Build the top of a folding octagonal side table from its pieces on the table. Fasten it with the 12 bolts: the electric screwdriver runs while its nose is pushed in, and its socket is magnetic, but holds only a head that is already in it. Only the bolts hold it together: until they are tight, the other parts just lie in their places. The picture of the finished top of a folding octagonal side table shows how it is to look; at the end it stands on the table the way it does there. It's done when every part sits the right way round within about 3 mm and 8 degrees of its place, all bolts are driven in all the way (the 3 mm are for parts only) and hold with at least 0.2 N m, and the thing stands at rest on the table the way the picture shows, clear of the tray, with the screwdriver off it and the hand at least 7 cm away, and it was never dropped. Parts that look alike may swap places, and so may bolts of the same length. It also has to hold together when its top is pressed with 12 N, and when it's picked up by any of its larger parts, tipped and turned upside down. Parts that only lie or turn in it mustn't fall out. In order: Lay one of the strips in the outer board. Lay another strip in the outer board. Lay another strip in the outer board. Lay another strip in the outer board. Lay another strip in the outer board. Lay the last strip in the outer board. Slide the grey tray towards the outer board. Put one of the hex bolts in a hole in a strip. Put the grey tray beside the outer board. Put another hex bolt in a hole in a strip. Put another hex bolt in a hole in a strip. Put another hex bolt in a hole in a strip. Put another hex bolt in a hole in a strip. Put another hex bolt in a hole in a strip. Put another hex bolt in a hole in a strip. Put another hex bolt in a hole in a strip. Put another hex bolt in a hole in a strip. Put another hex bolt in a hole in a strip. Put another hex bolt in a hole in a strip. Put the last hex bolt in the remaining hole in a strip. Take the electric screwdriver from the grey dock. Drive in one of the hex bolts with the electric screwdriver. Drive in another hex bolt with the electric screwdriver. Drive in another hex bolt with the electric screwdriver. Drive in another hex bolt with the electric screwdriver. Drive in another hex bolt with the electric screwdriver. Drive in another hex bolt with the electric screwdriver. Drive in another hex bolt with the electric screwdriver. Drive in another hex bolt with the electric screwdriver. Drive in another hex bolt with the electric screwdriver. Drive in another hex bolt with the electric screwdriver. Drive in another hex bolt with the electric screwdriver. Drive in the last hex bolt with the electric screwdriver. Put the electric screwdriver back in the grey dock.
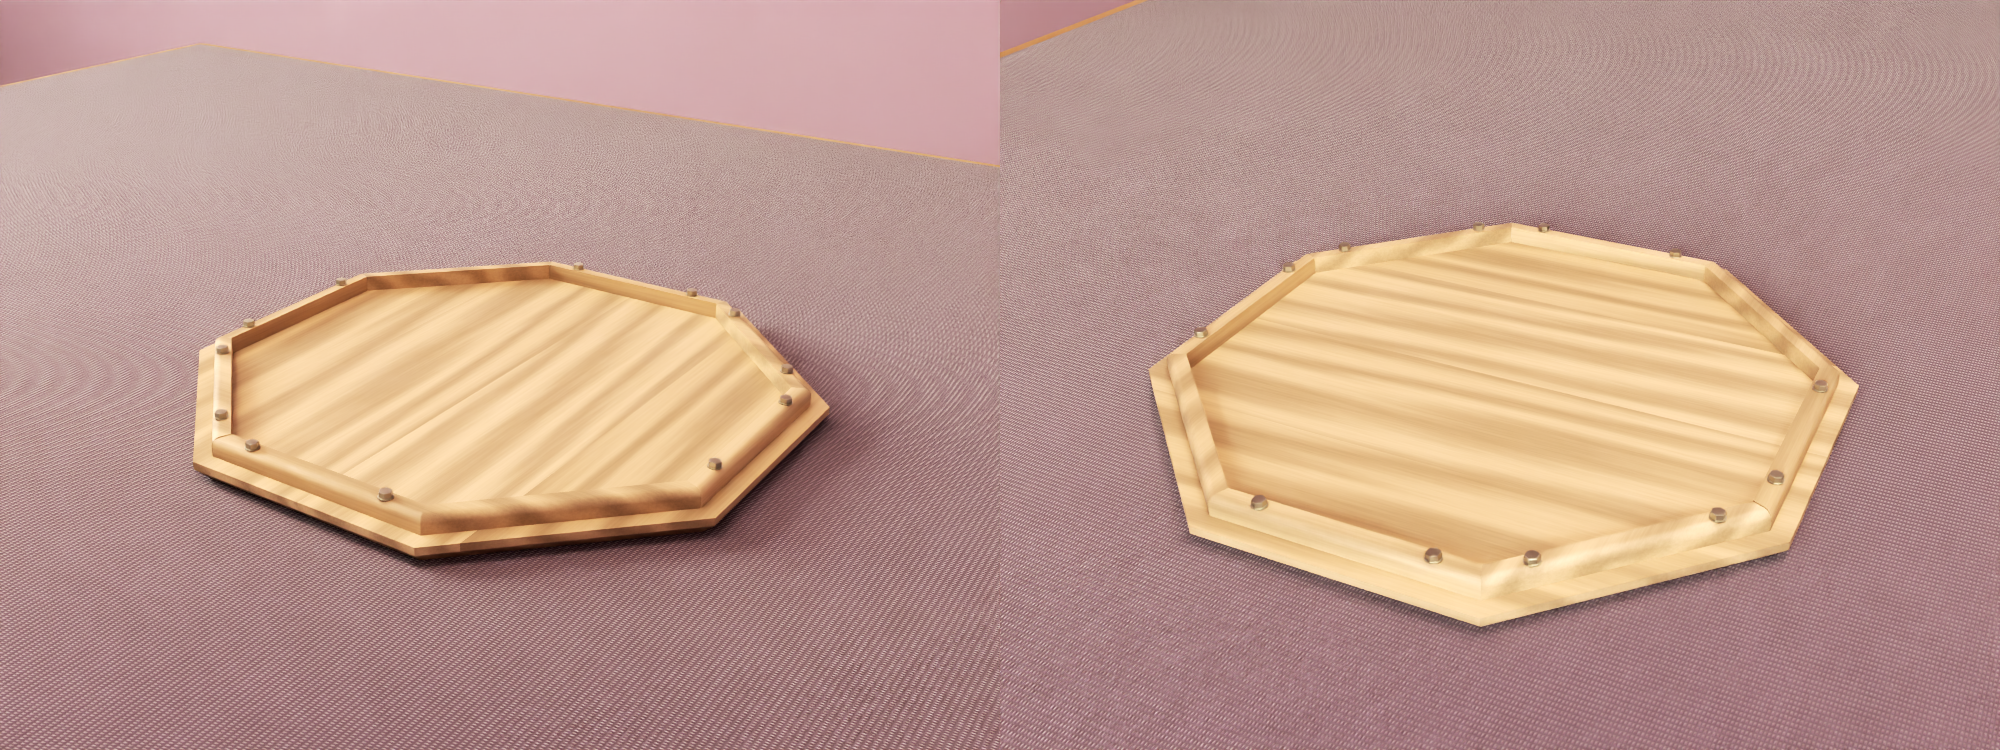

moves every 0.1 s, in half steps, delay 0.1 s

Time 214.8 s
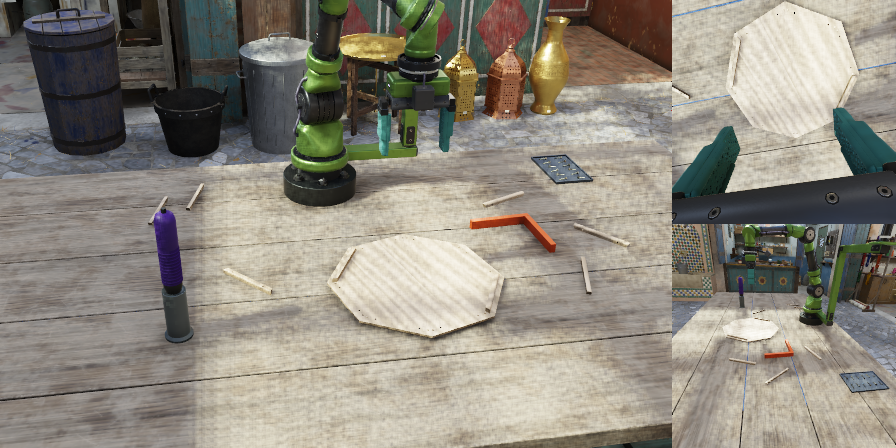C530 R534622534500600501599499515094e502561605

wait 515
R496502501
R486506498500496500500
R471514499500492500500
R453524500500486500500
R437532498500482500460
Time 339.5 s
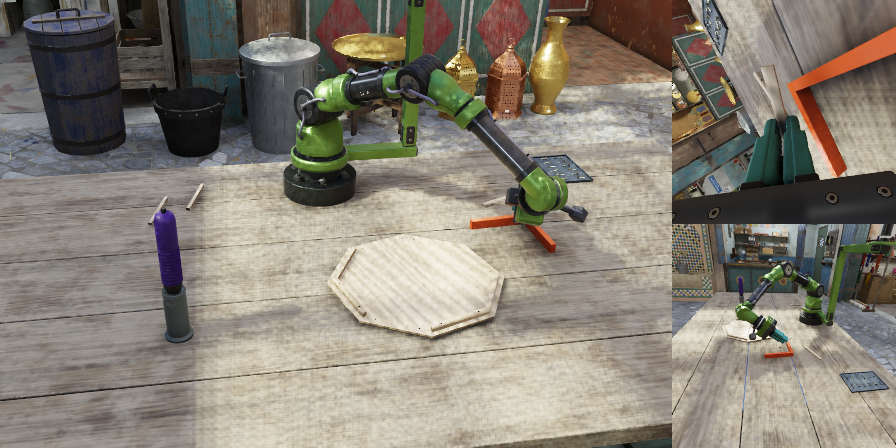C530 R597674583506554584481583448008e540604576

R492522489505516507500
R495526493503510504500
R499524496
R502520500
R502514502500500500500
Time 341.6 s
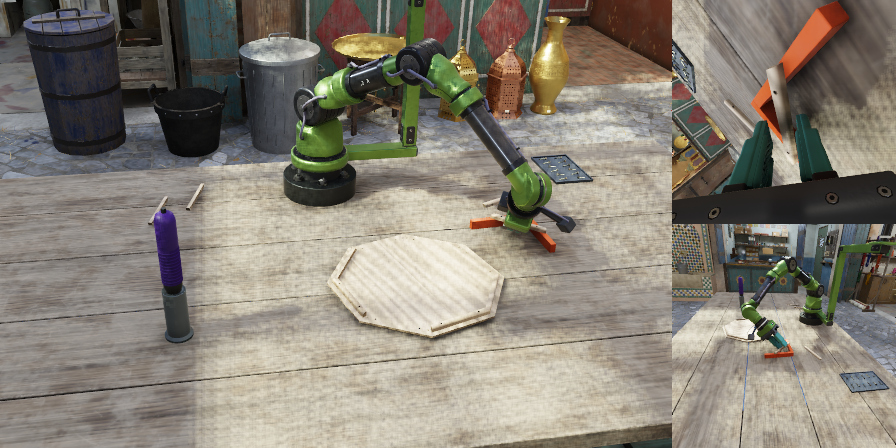C530 R596682581513572569464568436026e540595582

R502502498465506508500
R502500500465506510500
R502500500465506510500
R502500498465506508500
R502500498465506508500e501476544
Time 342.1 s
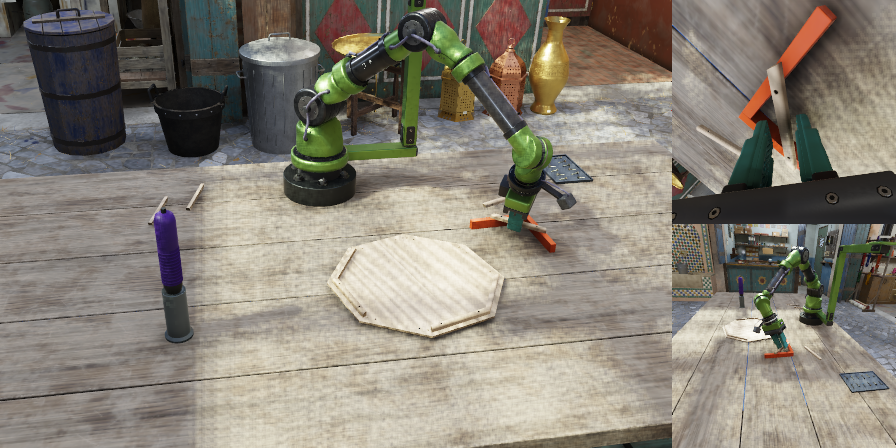C530 R597683580509591541455540421026e542585595

R502500498467504510500
R502500500469504509500e502484534
R502502500471504507500e498488527
R502502500477504506500
R500500502483504505500e503496518
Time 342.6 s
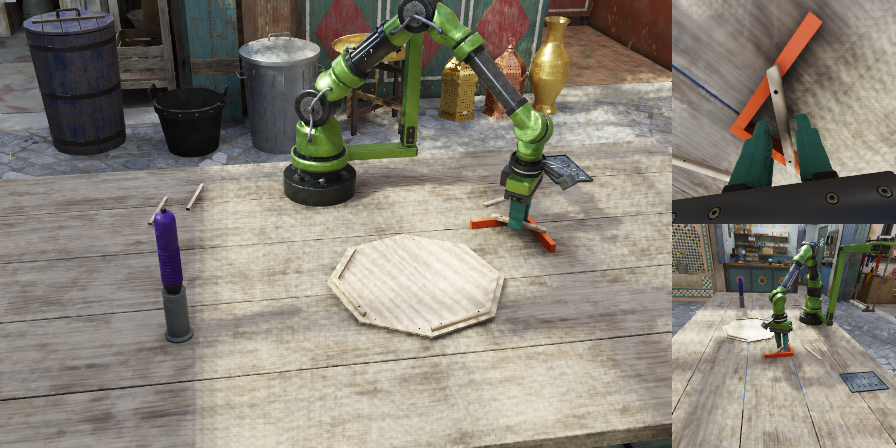C530 R597683580503599512449511415026e542579606

R500500500488502502500
R500500498492502501500
Re500500500
R500500500496500503500
hold
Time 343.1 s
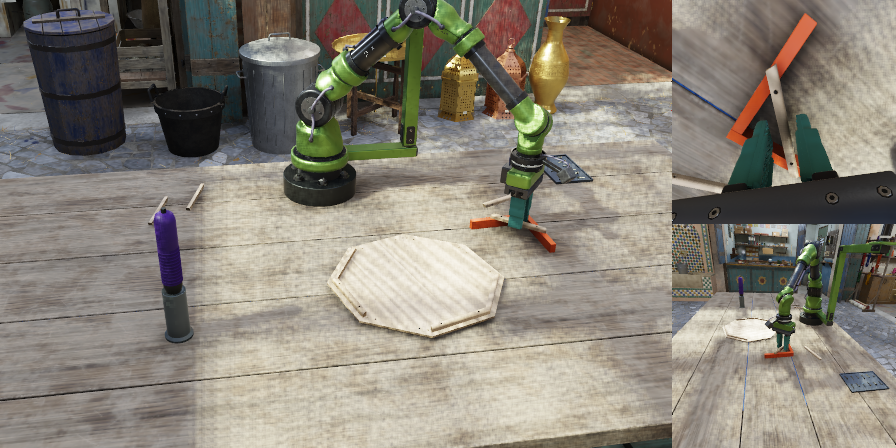C530 R597683580500600501447501415026e542579609

hold
R500500500
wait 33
R500500500500500500474e495498493
hold
hold
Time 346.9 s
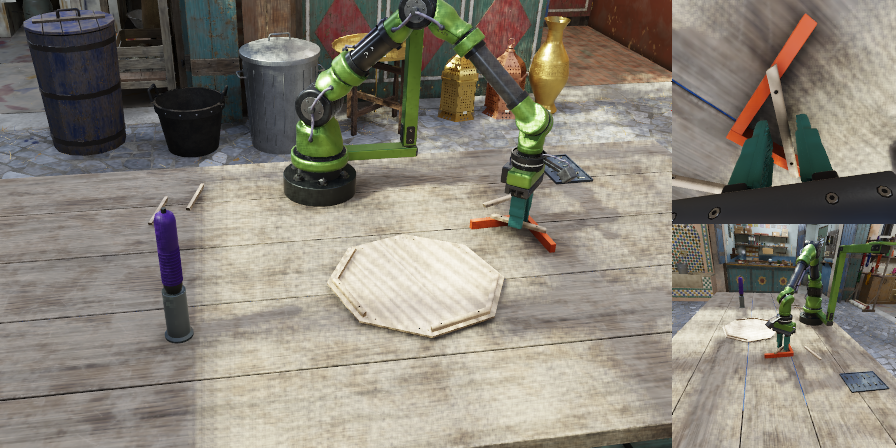C530 R597683580500600500447500415026e542579608

hold
hold
hold
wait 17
R500492500e490496491
R500478500
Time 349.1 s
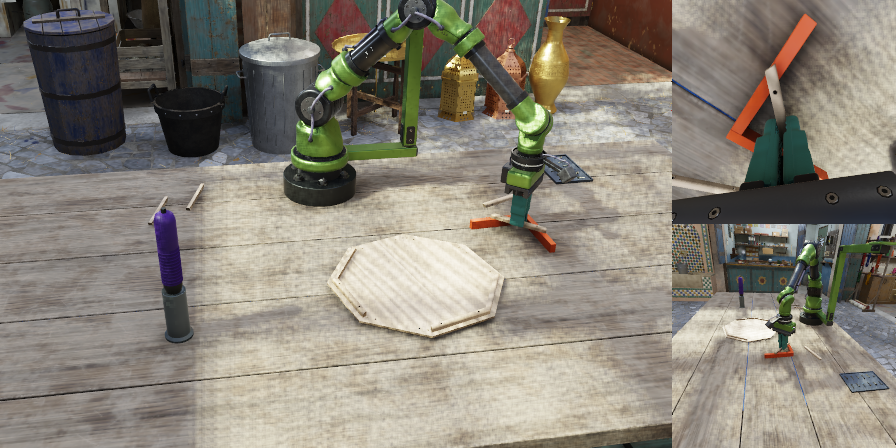C530 R597683580500600500447500415008e542579608

R493460493e474482492
R483448483
R470452464500498500500
R455464449500496500500
R443476435500494500500
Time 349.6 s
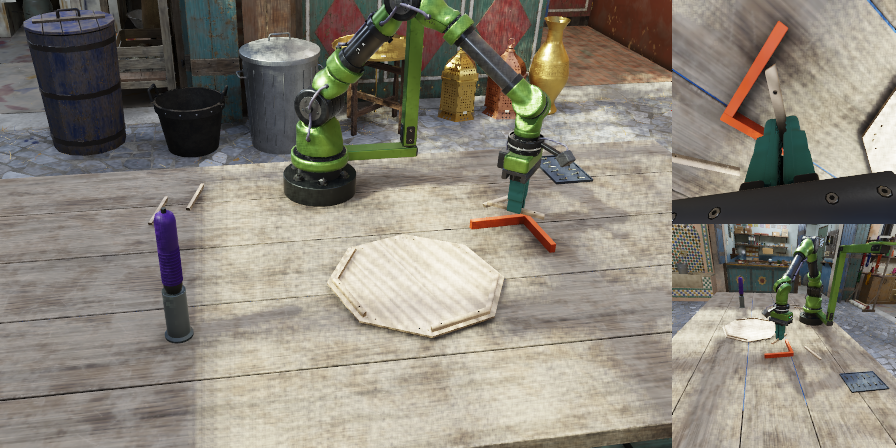C530 R592672574500600500448500415008e535574606

R437482425500492500500
R432486422500494502500
R430486418500494500500
R429490416500494500500
R432494418500494500500
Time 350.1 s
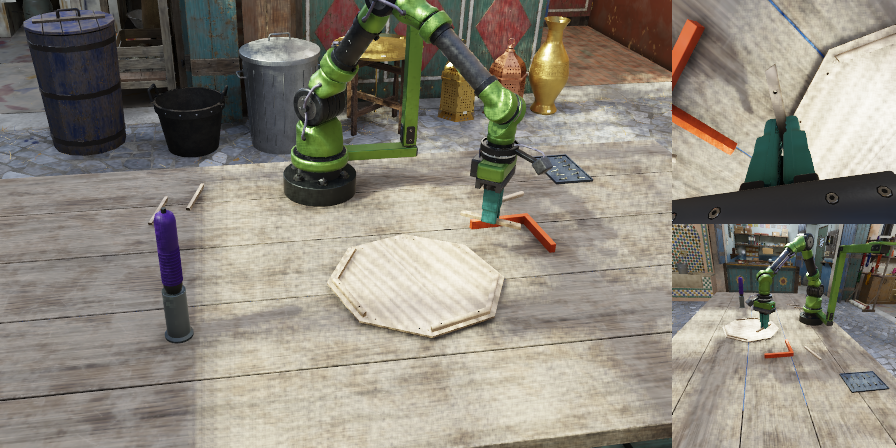C530 R574667554500600500453500412008e526570600

R434498418500492502500
R432502418500492502500
R431504416500494500500
R429506416500494500500
R430512418500494500500
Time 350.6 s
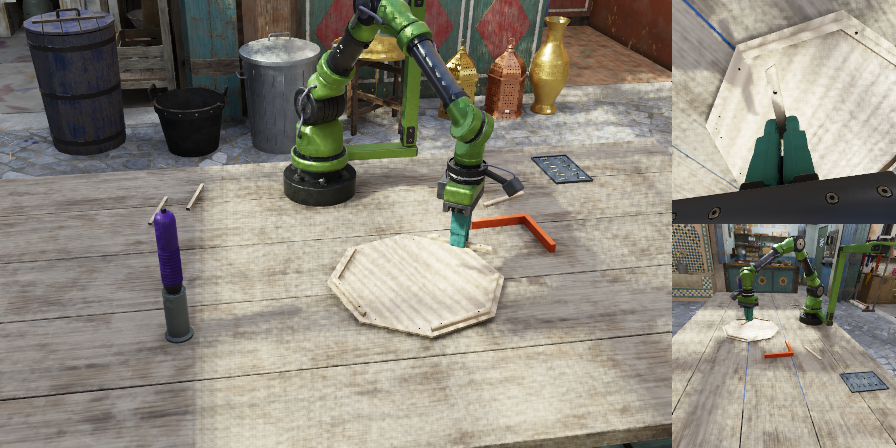C530 R556667531500600501459501409008e520573590

R430516420500494500500
R430520420500494500500
R432522418498494500500
R436522421498494500500
R440520429498494500500
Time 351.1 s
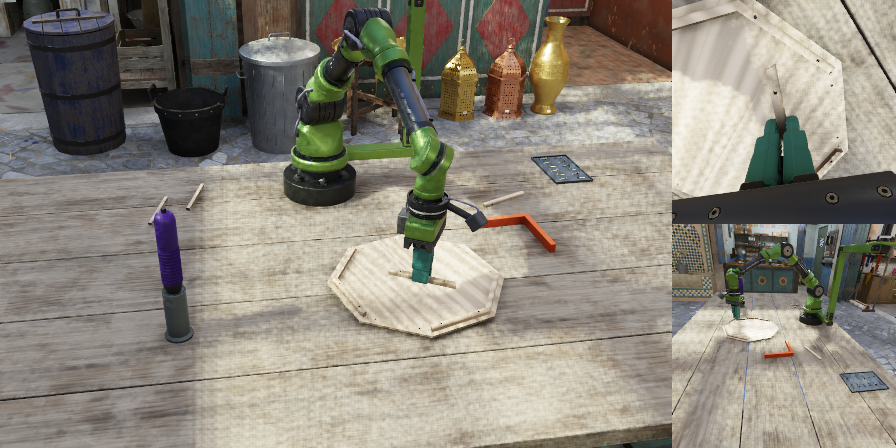C530 R537672509500600501465501407008e515581577

R452524443500494500500
R467528461
R482530477
R492526489
R497520496
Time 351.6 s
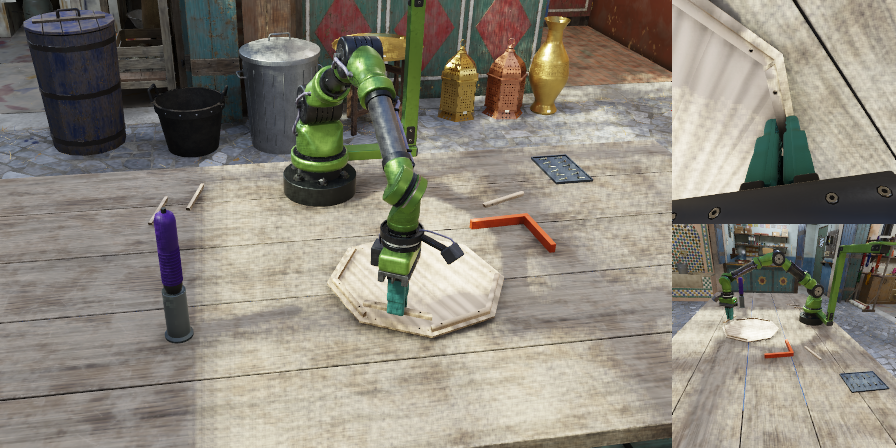C530 R527680497500600501468501405008e511591567

R500514500
R500510502
hold
hold
hold
hold
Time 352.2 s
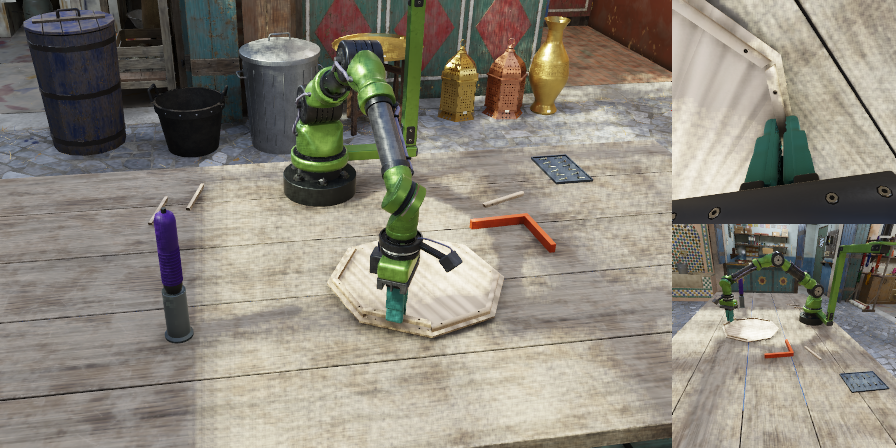C530 R527682497500600501468501405008e511592566

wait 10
R500502500
R502506500
R502508500
R502506502
R501506504
R503506506
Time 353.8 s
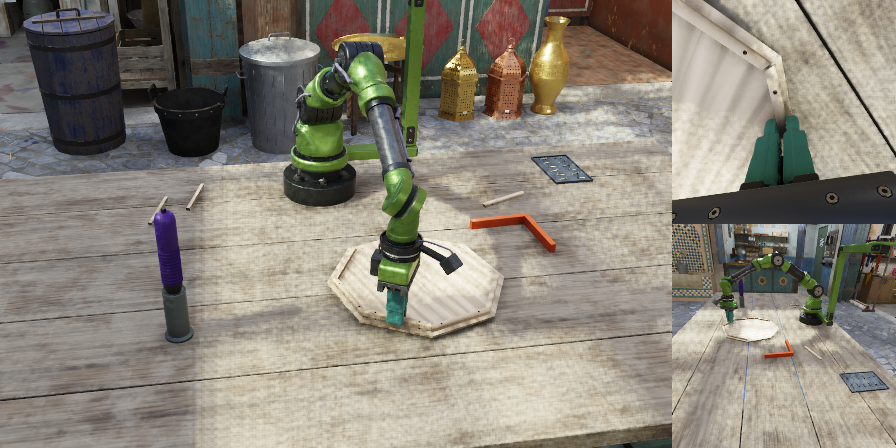C530 R527684497500600501468501405008e511593565

R503506506
R500504502
R500504500
hold
R500504500
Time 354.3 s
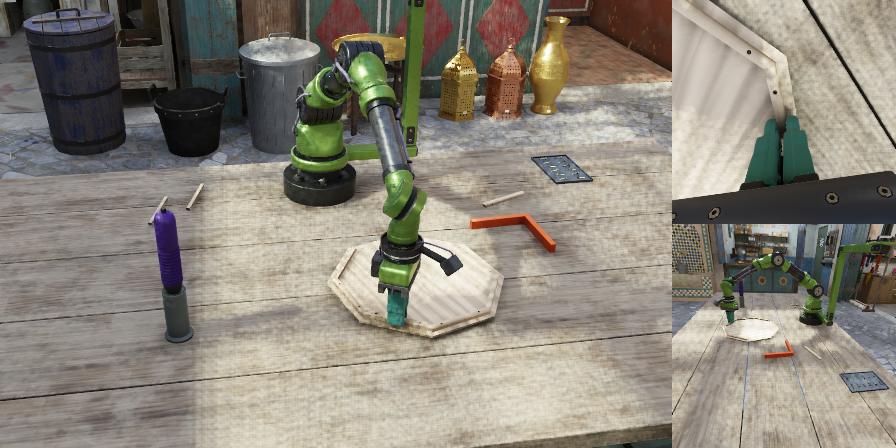C530 R527685498500600501468501405008e512593565

R500504500
R500506500
R500508502500500498500
hold
hold
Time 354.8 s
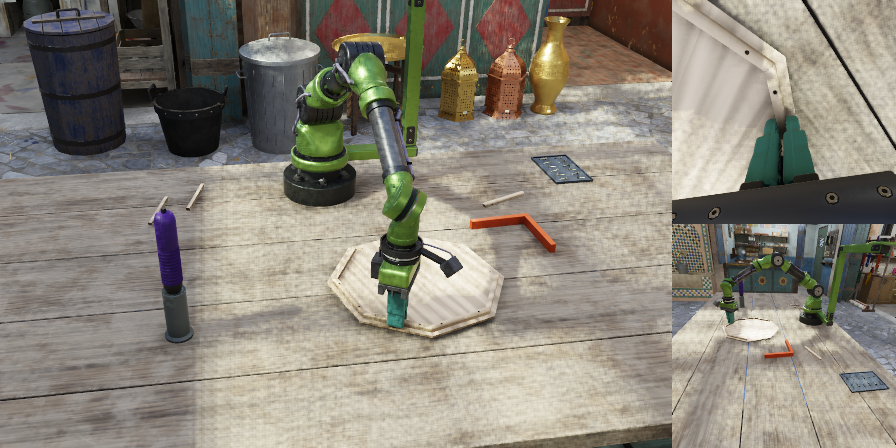C530 R527686498500600500468500405008e511593565

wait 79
R500508502502500500514
hold
hold
hold
hold
hold
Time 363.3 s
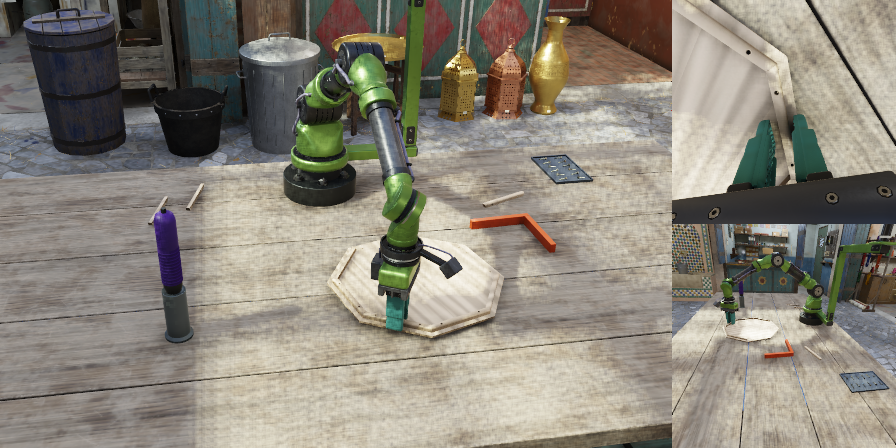C530 R528686498500600501468501405021e511593565

hold
R500492500
R502476502
R508460511500496500500
R516454524500494500500
R530460544500490500500
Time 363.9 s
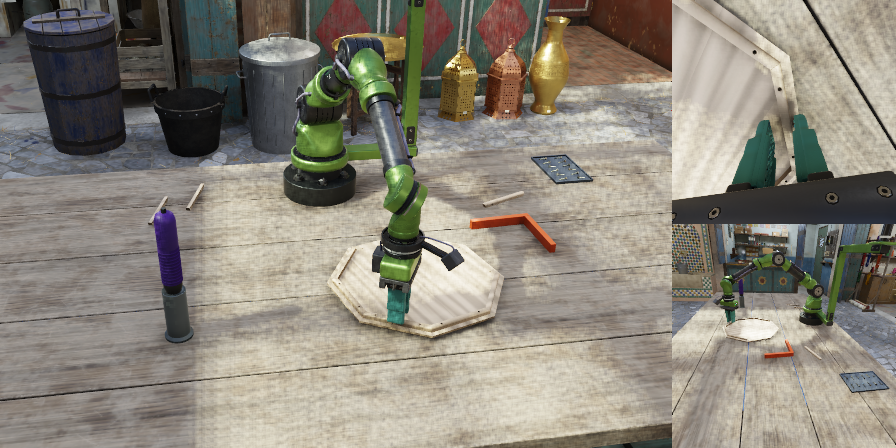C530 R528682499500600501469501405022e512590567

R541468564500486500504
R550476579500484500500
R551480587500482500500
R552482591500480500500
R552484591500480500500
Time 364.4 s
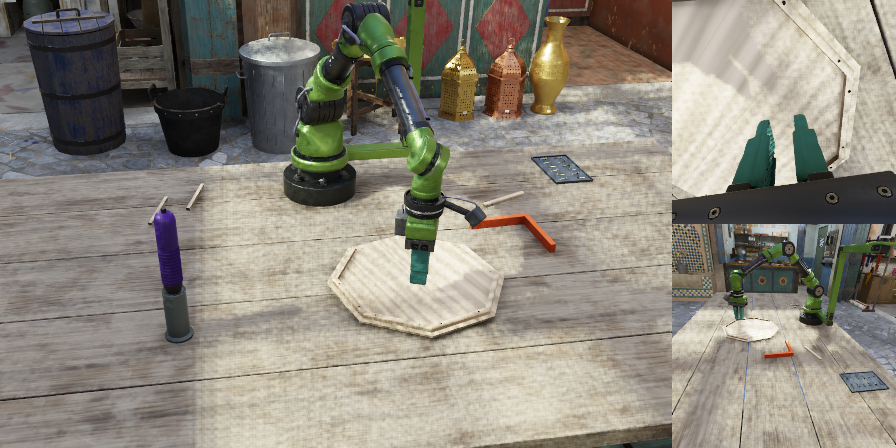C530 R539673517500600500482500402022e514578580

R552486591500482500500
R552488591502482500500
R554492590502480502500e501478540
R555496590500480502500
R555496588500482500500
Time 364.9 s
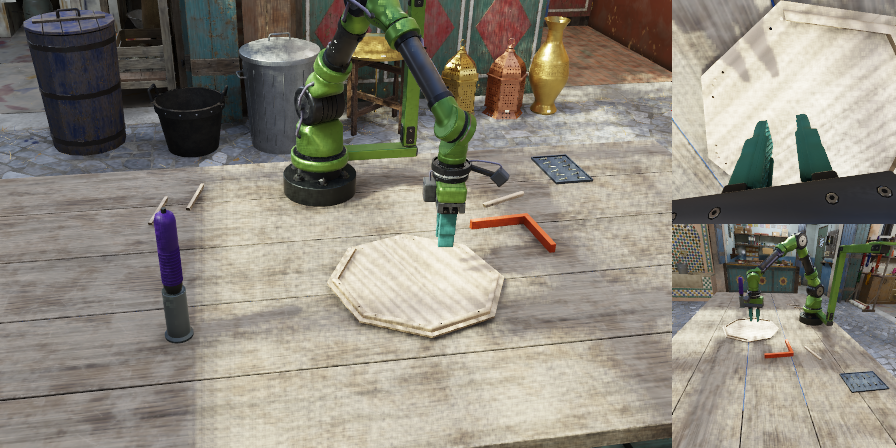C530 R553670542500600500500500400026e515569594

R557496588502482500500
R557498586502480500500
R555500586500480500500
R555504588500482500500
R555508590502482500500
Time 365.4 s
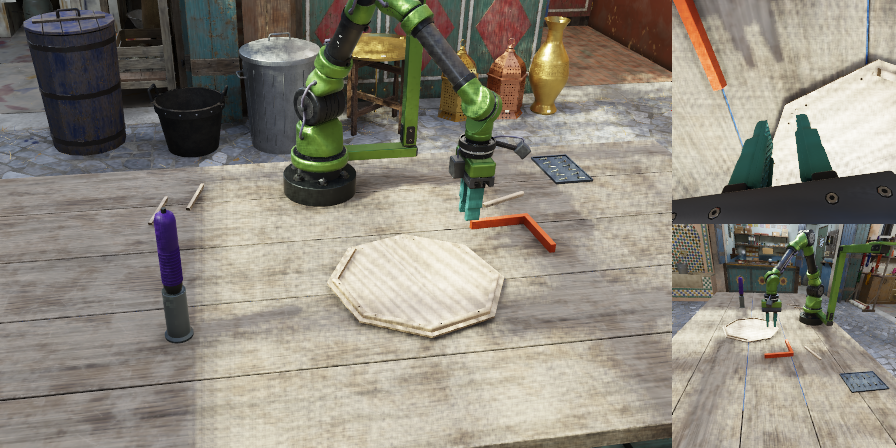C530 R569669566500600500518500402026e518566603

R555510590502480498500
R554510590500480498500
R554512592500482500500
R555514590500482500500
R557516590500480500500e537518506
